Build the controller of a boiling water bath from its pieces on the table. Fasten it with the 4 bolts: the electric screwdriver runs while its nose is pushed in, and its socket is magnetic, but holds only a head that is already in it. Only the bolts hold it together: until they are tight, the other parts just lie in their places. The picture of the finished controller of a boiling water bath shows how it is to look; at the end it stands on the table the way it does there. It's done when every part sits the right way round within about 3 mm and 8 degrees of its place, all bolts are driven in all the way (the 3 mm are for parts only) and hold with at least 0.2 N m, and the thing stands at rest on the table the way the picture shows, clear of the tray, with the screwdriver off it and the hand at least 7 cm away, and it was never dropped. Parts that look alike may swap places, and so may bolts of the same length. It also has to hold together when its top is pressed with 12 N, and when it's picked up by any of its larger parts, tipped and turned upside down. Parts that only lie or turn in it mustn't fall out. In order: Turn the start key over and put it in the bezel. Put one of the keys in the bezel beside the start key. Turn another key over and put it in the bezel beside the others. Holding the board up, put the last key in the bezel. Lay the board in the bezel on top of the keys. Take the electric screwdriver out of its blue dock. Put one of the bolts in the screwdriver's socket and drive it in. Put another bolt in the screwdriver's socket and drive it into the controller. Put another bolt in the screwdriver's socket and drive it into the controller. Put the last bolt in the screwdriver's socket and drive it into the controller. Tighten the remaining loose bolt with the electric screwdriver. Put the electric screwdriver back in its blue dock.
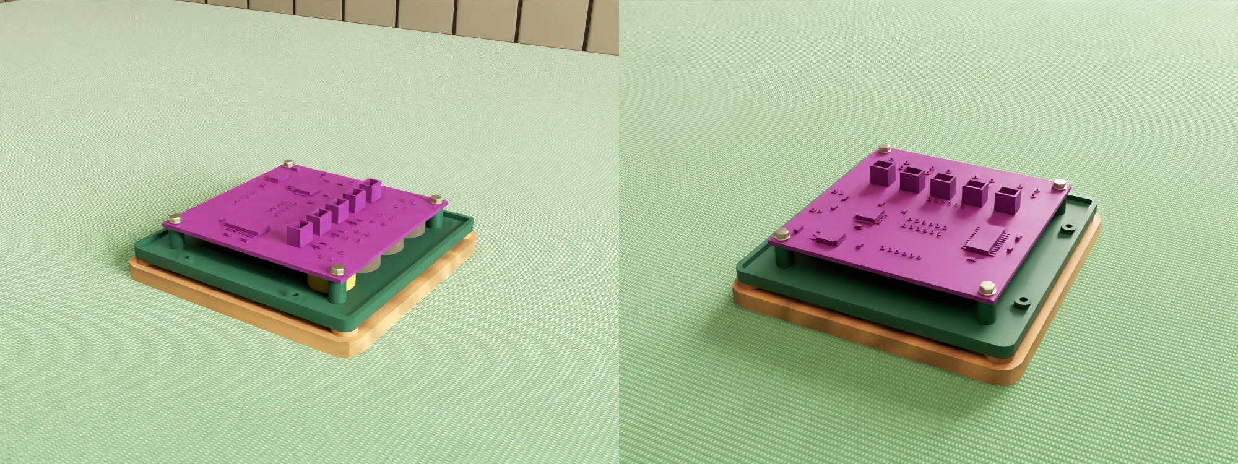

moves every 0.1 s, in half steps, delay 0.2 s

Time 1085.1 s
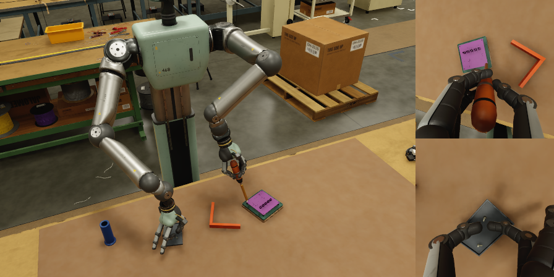C537 R451794479511599490439499421007t500487629i523602629m500511631r477602629e384696525 L518756528533592480412522459022t500522644i523504641m500482646r477489647e548642555

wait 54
R500500502500504500500
R500504502500512500500
R502508502500518500500e511516513
R502508502500518500500
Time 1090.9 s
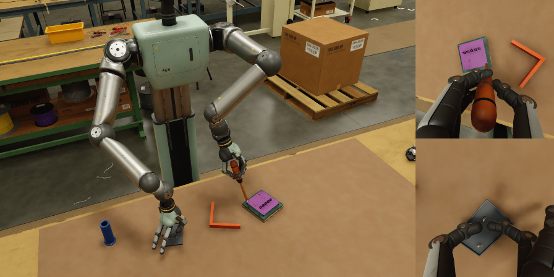C537 R451794479511599490438499421007t500487629i523602629m500511631r477602629e384696525 L518756528533592480412522459022t500522644i523504641m500482646r477489647e548642555

R500508504500516500500
R500508500498512500500e511514513
R500508502498508500500
R500510504e511512511
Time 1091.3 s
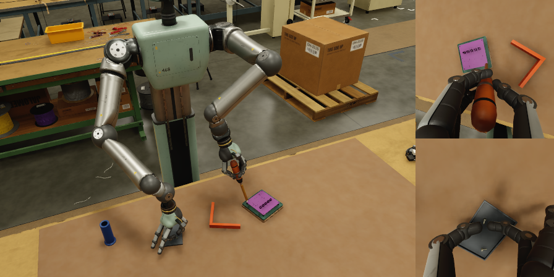C537 R451796479510599489429499430007t500487629i523602629m500511631r477602629e385699527 L518756528533592480412522459022t500522644i523504641m500482646r477489647e548641555

R500506502
R498506504e507510507
R498502504
R499502506e507510509
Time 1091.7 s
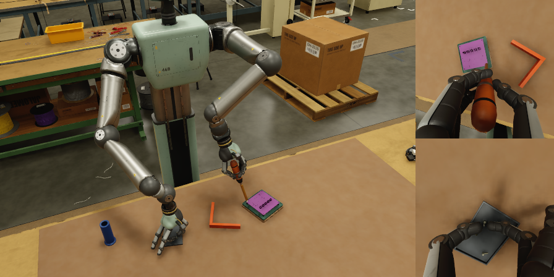C537 R451799479509599488426499433007t500487629i523602629m500511631r477602629e386701530 L518756528533592480412522459022t500522644i523504641m500482646r477489647e548641555

R498502504
R499504506e507510507
R500498502e506498497
hold
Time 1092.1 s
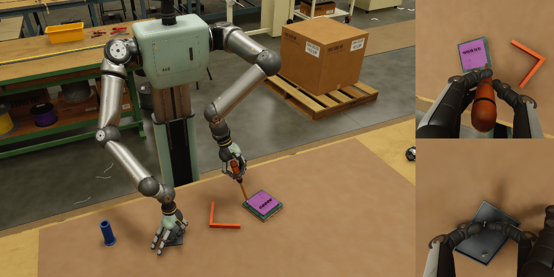C537 R451800479509599488426499433006t500487629i523602629m500511631r477602629e386703532 L518756528533592480412522459022t500522644i523504641m500482646r477489647e548641555

hold
hold
hold
hold
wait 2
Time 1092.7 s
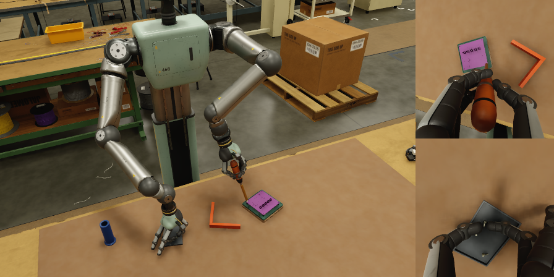C537 R451800479509599488426499433006t500487629i523602629m500511631r477602629e386703532 L518756528533592480412522459022t500522644i523504641m500482646r477489647e548641555

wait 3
Rt500499501
hold
R498498500
R498498498e508506503 Lm500516494
R498502500
R498504504e511508507
R498504502
hold
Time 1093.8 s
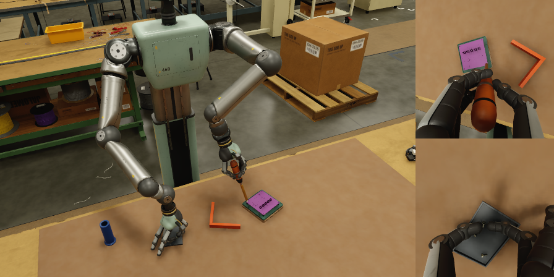C537 R451800479510599488426499433006t500487629i523602629m500511631r477602629e387704533 L518756528533592480412522459022t500522644i523504641m500482646r477489647e548641555

hold
Rt500501501m500498500
Rt500504500m500495500
hold
Rt500504500m500495500
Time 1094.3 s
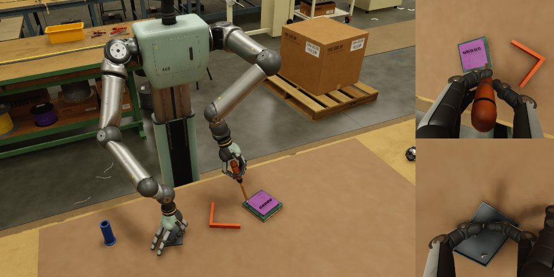C537 R451800479510599488426499433005t500488628i523602629m500510630r477602629e387705534 L518756528533592480412522459022t500522644i523504641m500482646r477489647e548641555

Rt500499500m500499500
Rt500501500i500498502m500498499r500497502
Ri500497503m500498499r500496503
Ri500495504r500496503
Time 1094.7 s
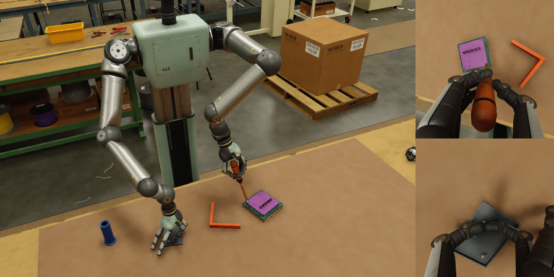C537 R451800479510599488426499433000t500490628i523602629m500506630r477602629e387705534 L518756528533592480412522459022t500522644i523504641m500482646r477489647e548641555

Rt500502499i500494505m500497498
R498498504t500505498i500494505m500492496r500497503
R498492502t500507497i500494505m500490494r500495504e505506506
R498484502i500493505r500494505
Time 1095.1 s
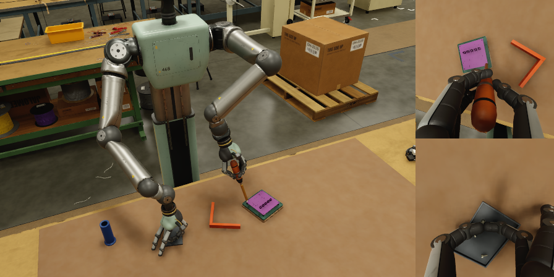C537 R451800479510599488426499433000t500490628i523598633m500505630r477599631e387705534 L518756528533592480412522459022t500522644i523504641m500482646r477489647e548641555

R498476504t500507496i500493504m500489493r500494505e501506506
R498474502i500493504r500493504
R500476502i500493504r500493504e504504502
R500484500i500493504r500493504
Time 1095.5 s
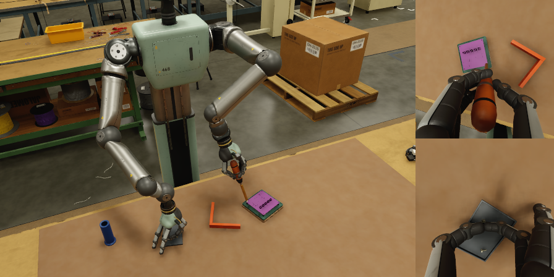C537 R450796479509599488426499433000t500491628i523588640m500505630r477593636e386706535 L518756528533592480412522459022t500522644i523504641m500482646r477489647e548641555

Ri500493503r500494503
Ri500495502r500494503
Ri500496502r500495503
hold
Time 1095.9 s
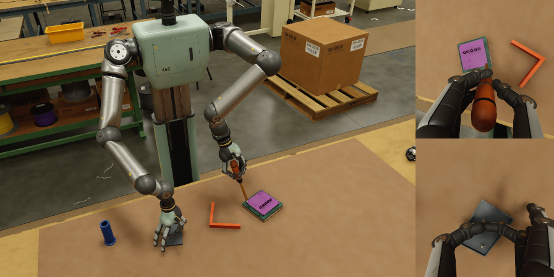C537 R450794478509599488426499433000t500491628i523580644m500505630r477584641e386707536 L518756528533592480412522459022t500522644i523504641m500482646r477489647e548641555

Rr500496502
Rr500496502
hold
hold
hold
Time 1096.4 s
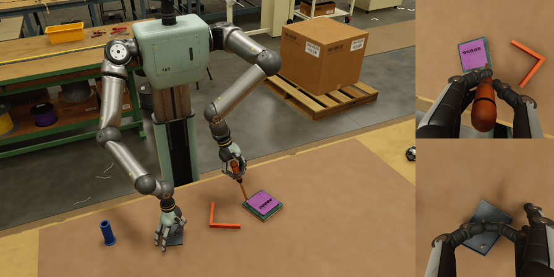C537 R450794478509599488426499433000t500491628i523577645m500505630r477578645e386707536 L518756528533592480412522459022t500522644i523504641m500482646r477489647e548641555

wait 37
Lm500516493
hold
hold
R500488504 L500488502
R501470506e507506507 L500472502500502500500r500516493
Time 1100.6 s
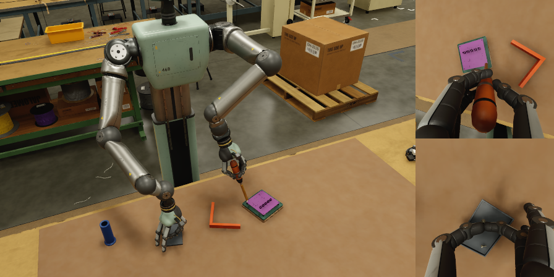C537 R450794478509599488426499433000t500491628i523577645m500505630r477578645e386707536 L518756528533592480412522459022t500522644i523504641m500482646r477489647e548641555

R505450512498498496500e502516522 L500450500502510504500
R514436521495498490500e496526535 L496430500507522507500
R519438528484496480500e466538562 L479426494511532511500m500516494
R524456536470492463500 L452438483513538513500
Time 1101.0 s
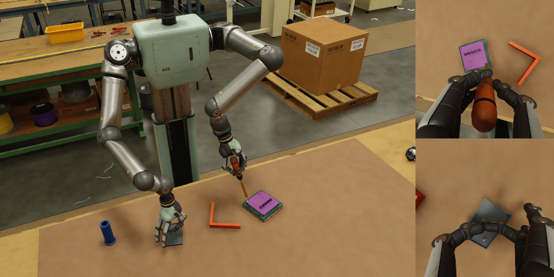C537 R451786480512598487427500432000t500491628i523577645m500505630r477578645e385708538 L518748527530593479409521464022t500522644i523504641m500482646r477489647e550637556

R525472544463490452500 L429450471513540513500
R529478549458488446500 L414458465513538511500
R536480552456488444500m500489492 L411462461515538508500
R538482554454490445500 L418462463517536508500
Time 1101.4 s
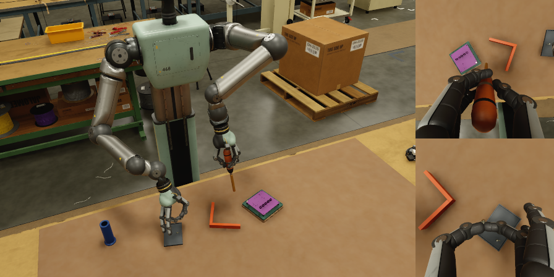C537 R458777487540586468431504427000t500491628i523577645m500505630r477578645e370715555 L506736523516597482401515493022t500522644i523504641m500482646r477489647e552627559

R540484554452492445500 L420462462517536508500
R538484552452494447500 L422462462515538506500
R536486550454494451500 L426468466515536504500
R533490549457496454500t500506497 L431480471512530503500
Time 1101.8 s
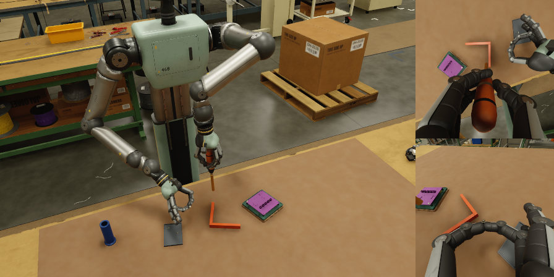C537 R467773498570550449439506421000t500492628i523577645m500505630r477578645e356716576 L487728514507599491403508522022t500522644i523504641m500482646r477489647e541624554

R526492539464498462500 L450496481508520501500
R519494528475498475500 L479512492504510502500
R514498519486498485500 L498516500
L504508504
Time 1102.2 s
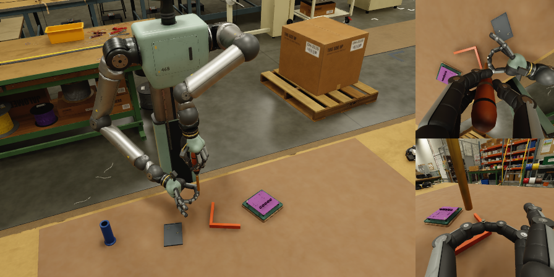C537 R472770506581515443442501418000t500492628i523577645m500505630r477578645e361720588 L474725508504600498409505540022t500522644i523504641m500482646r477489647e526623549

hold
hold
hold
Rt500505497
